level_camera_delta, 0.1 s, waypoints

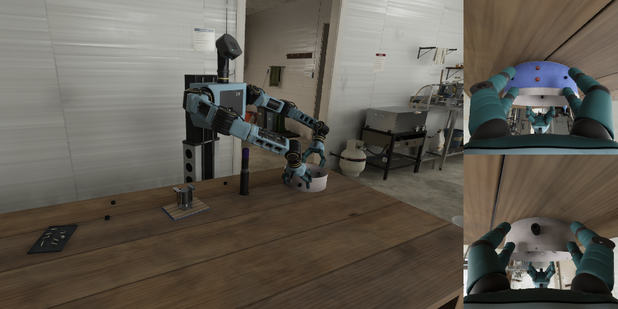R 320 498 1183, 29 82 50, -87 0 50, 90, tips 19 -53 131, 19 53 131, -19 53 131, -19 -53 131. L 448 496 1404, -29 82 -50, 86 0 -50, 79, tips 19 49 132, 19 -46 132, -19 -46 132, -19 46 132. Base. Camera 1320, 1 30 95, 100 -2 0

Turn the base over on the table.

R505508506501501499501t500500500i500500500m500500500r500500499 L497508492498499500510t500504499i500492499m500492499r500507499 B500501500
